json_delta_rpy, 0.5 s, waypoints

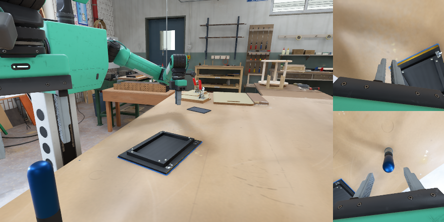R 623 -535 270, 0 0 -100, -42 -91 0, 70. L 517 249 148, 0 0 -100, 70 -71 0, 12. Base. Camera 913 -687 391, -43 86 -28, 90 44 0

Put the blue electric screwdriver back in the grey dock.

{"done": true}
